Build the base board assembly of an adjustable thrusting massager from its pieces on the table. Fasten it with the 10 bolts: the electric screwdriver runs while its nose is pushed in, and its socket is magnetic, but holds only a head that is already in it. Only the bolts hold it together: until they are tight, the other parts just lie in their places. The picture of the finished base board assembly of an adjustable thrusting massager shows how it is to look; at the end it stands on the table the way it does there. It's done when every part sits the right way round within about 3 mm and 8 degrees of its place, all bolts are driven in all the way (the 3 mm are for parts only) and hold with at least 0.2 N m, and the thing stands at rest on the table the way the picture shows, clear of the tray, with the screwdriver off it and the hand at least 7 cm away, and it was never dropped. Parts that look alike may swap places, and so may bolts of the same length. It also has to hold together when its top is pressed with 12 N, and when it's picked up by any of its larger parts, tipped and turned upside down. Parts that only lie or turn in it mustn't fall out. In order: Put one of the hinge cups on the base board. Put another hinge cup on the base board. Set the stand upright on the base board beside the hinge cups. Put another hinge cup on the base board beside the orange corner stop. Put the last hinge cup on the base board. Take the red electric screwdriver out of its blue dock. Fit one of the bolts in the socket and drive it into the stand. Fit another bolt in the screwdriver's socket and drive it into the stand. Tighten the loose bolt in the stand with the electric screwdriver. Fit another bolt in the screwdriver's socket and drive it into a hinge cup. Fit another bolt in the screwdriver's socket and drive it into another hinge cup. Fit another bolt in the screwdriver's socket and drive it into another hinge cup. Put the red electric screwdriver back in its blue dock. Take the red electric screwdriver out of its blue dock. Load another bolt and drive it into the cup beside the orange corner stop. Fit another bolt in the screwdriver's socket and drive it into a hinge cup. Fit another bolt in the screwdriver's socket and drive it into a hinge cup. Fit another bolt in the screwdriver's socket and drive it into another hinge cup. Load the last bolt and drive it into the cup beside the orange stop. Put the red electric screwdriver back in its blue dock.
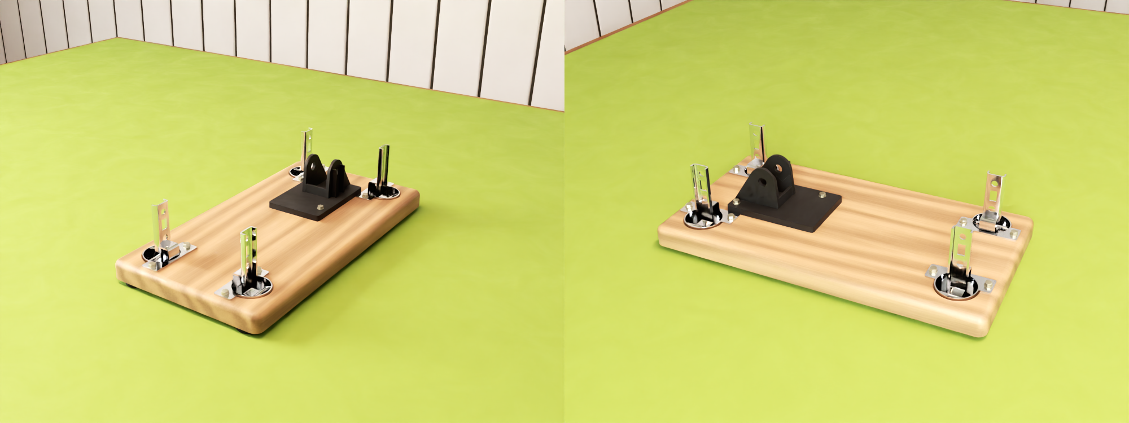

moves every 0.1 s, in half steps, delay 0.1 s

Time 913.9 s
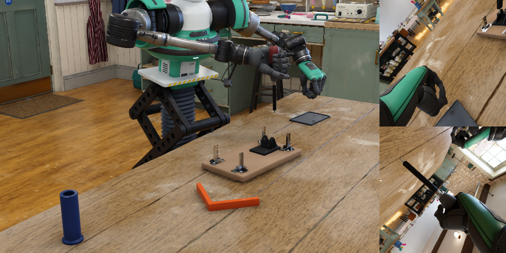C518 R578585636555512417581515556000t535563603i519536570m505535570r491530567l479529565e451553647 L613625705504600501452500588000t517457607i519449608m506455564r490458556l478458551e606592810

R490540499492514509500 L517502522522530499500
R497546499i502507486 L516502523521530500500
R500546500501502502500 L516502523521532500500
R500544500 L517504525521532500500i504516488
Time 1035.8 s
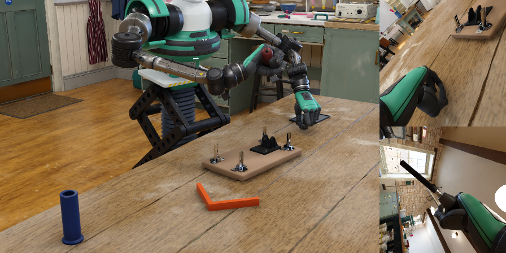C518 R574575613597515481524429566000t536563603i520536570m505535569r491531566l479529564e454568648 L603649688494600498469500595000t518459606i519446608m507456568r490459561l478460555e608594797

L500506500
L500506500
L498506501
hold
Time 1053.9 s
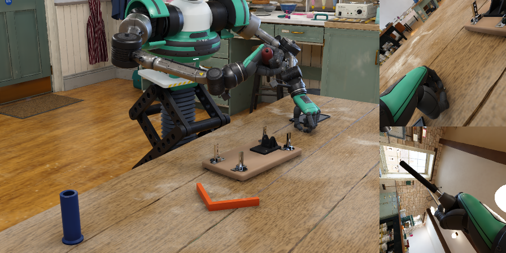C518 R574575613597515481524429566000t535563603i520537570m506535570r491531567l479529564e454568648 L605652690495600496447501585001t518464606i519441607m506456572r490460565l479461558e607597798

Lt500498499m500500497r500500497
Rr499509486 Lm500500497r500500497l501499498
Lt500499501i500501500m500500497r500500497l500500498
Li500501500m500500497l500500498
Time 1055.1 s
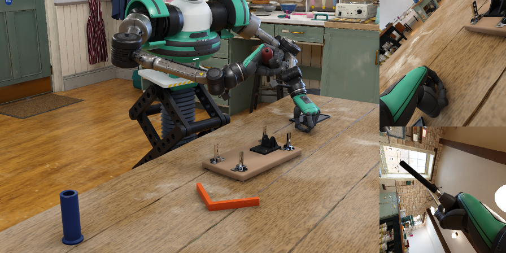C518 R574575613597515481524429566000t535563603i520537570m506535570r491531565l479529564e454568648 L605652690495600495447501585000t518459605i519446607m507456565r490458558l479459553e607597798

L501500502502500499500t500498499
Li500502499
hold
Rr499510487
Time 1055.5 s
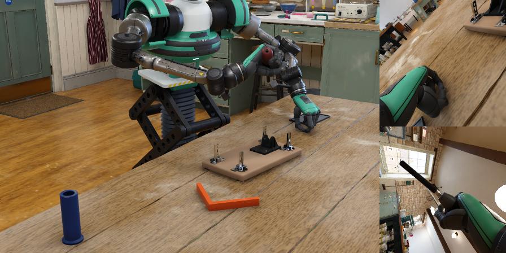C518 R574575613597515481524429566000t535563603i520537570m506535570r491530565l479530564e454568648 L605652690495600496447501585000t518459605i519446607m507455564r490458557l479459553e607597798

Ri501507486l499510485
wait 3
Le451562507
Rm499507487r498510487
L498500505t500498500m500500501
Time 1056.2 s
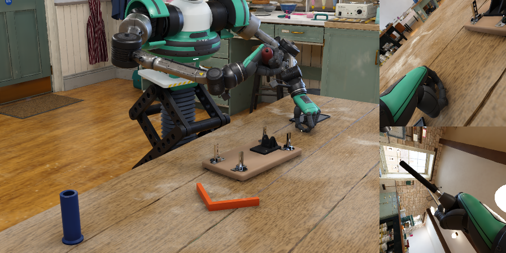C518 R574575613597515481524429566000t535563603i520537570m506535570r491530565l479529564e454568648 L605652690495600496447501585000t518459605i519446607m507455564r490458557l479459553e603601798

L500492500t500499500i500501500
Rm500507487 L500486500r500500501
Rr499510488 L501480502m500501501l500500501
L499472503r500500501
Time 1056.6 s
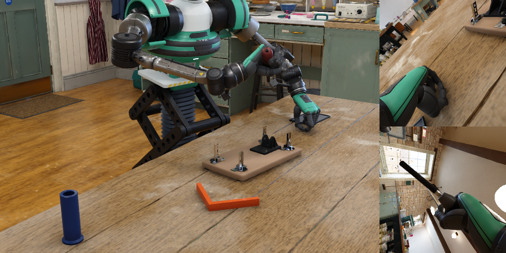C518 R574575613597515481524429566000t535563603i520537570m505535570r491530565l478529564e454568648 L605651690495600496447501585000t518459605i519446607m507455565r490458558l479459553e601604799

Ri502507486l500510484 L498468501m500500501r500500501
L500478500m500500501
hold
hold
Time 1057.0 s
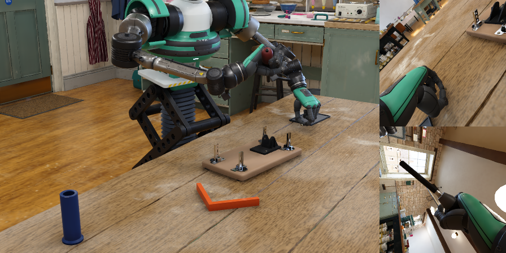C518 R574575613597515481524429566000t535563603i520537570m505535570r491530565l479529564e454568648 L605646691495600496447501585000t518459605i519446607m507456566r490458559l478459553e602603799

Rm501507487 Lm500500501
hold
Ri501507486
hold
hold
Rm500507487 Ll501501501
hold
Rr499511488
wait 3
Rl499510485 L498494501498498501500
L498480501495496503500
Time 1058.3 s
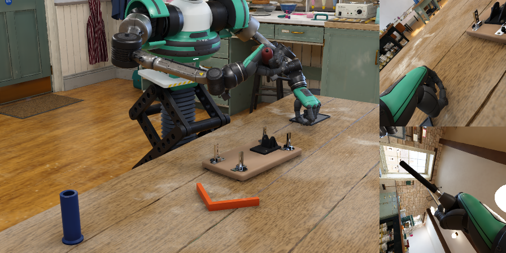C518 R574575613597515481524429566000t535563603i520537570m506535570r491531566l479529564e454568648 L605646690495600496447501585000t518459605i519446607m507456567r490458559l479460554e602603799

L498472501490492506500
L497474499482484508500
L496478498476478511500
L494480497475476512500
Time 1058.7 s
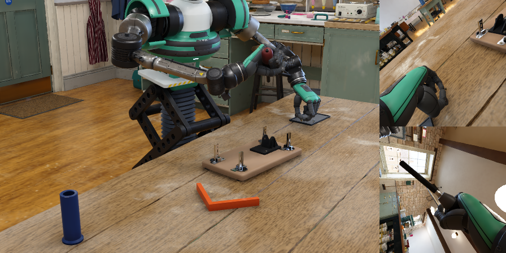C518 R574575613597515481524429566000t535563603i520537570m506535570r491531566l478529564e454568648 L604641690492599488441505581000t518459605i519446607m507456567r490458559l479460554e602603801

L492480498475476512500
L492480498472476511500
L493482499472476511500
L493482499475476512500
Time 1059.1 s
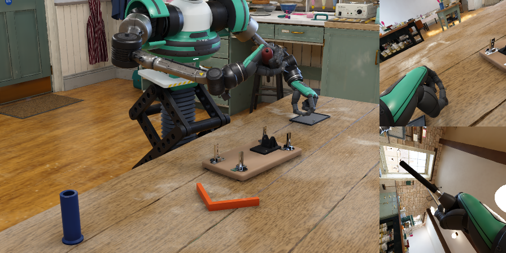C518 R574575613597515481524429566000t535563603i520537570m506535570r491531566l478529564e454568648 L603637688487594467427514567000t518459605i519446607m507456567r490458559l479460554e598606806

R505498504 L492482498475476512500e475520517
R518500515l500510484 L494482497472476511500
R534500527 L494482497472476511500
R544502537 L493482499475476512500
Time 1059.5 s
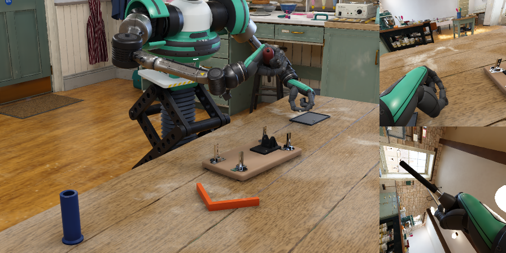C518 R576575614597515481524429566000t535563603i520537570m506535570r491531566l478529564e455569648 L601633687486584447416518551000t518459605i519446607m507456567r490458559l479460554e592610810

R550502543 L492482498475476512500
R550502543 L491482496473476513500
R551504542 L491480496472476511500
R551506542 L491482496474476510500
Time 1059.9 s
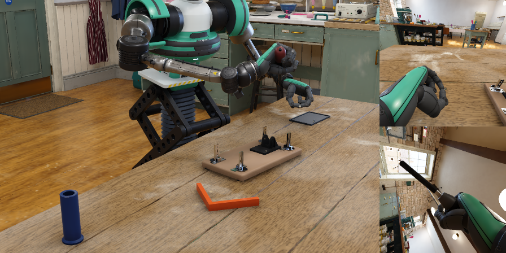C518 R586576622597515481524429566000t535563603i520537570m506535570r491531566l479529564e460571648 L600628686490571430407518531000t518459605i519446607m507456567r490458559l479460554e582617811

R548504540 L491480492478480510500
R539500533 L489476481488488507500
R527500524m499507487e520498503 L490476478495494503500e492510470
R513500511 L494486485
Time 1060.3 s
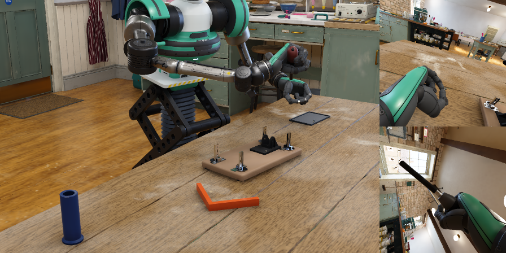C518 R596577630597515481524429566000t535563603i520537570m506535570r491531566l479529564e467574649 L598623683496559419402514516000t518459605i519446607m507456567r490458559l479460554e571623808

hold
Rm500507487l500510485
hold
hold
hold
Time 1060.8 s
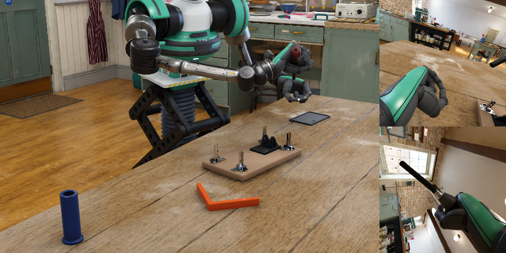C518 R598578632597515481524429566000t535563603i520537570m505535570r491531566l479529564e468573649 L598622681496558419402514515000t518459605i519446607m507456567r490458559l479460554e571623806

hold
hold
hold
hold
Rm501507487
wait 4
Rl499510485
Rm500507487
hold
hold
R501506506498500501500
R506520515497502502500 L500496500499500498500
R512532525494504501500l500510485
R516540532493504499500
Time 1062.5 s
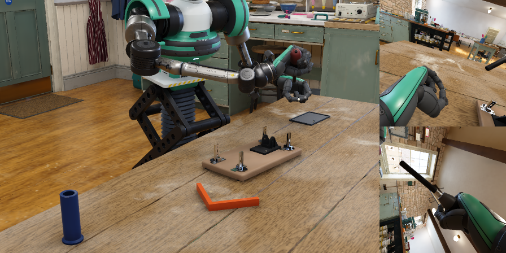C518 R599581633597515480525430567000t535563603i520537570m506535570r491531566l478529564e468575649 L598621681497558419402515515000t518459605i519446607m507456567r490458559l479460554e571623806

R517542534493504499500
R515540531493504499500
R512536530
R510532529
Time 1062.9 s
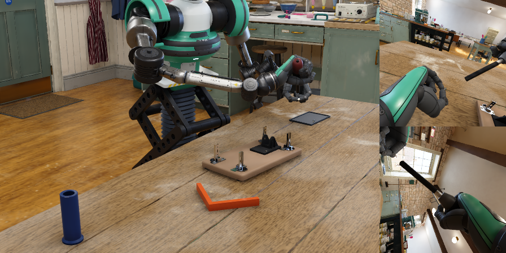C518 R603590640596512476526434570000t535563603i520537570m506535570r491531566l479529564e470581652 L598621681497558419402515515000t518459605i519446607m507456567r490458559l479460554e571623806

R508528530
R507524528
R505514520
hold
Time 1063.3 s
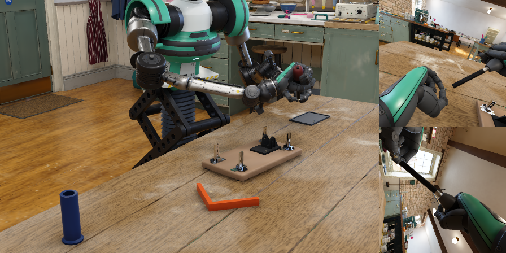C518 R604596646596512476526434570000t535563603i520537570m506535570r491531566l479529564e472586654 L598621681497558419402515515000t518459605i519446607m507456567r490458559l479460554e571623806

R499498503m499507487
hold
hold
hold
hold
Rm500507486
hold
hold
hold
hold
Rm501507487
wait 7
Rr498511489 L500498500500498504500t500498499i500502499l500499499
Rm500507487 L500498500503498510500m500500499r500500499
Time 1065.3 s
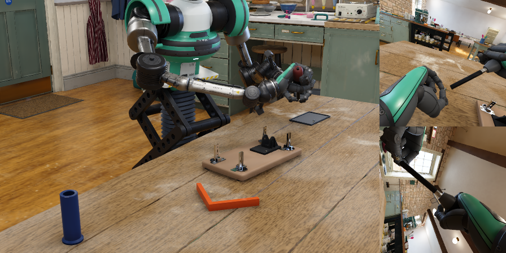C518 R604596646596512476526434570000t535563603i520537570m506535570r491531566l479529564e472587654 L598621681497558419402515515000t518459605i519446607m507456567r490458559l479460554e571623806

L499498498505496518500m500499498l500499499
Rr499510488 L498496497506494527500r500500499l500500499
L497496495507492533500
L495496496509492532500m500500499r500499499l500500499
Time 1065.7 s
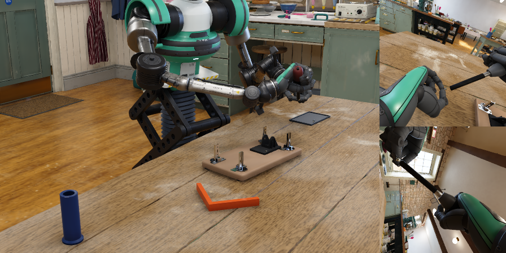C518 R604596646596512476526434570000t535563603i520537570m506535570r491531567l479529564e472587654 L597621681491560420401499511000t518459605i519446607m507455565r490458558l479459553e571624802

Rr499509487 L496498498508492530500
L496498498507494528500
Rr499509486 L496496498506496522500e506500474
L498494497503496514500
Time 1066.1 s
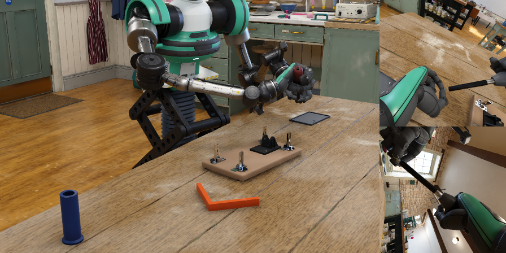C518 R604596646596512476526434570000t535563603i520537570m506535570r491531567l479529564e472587654 L596621680481561423403477505000t518459605i519446607m507455564r490457558l478459552e570625795

L500496496502498508500
L500496496
L499496498
Rm499507487r499509486 L499496498
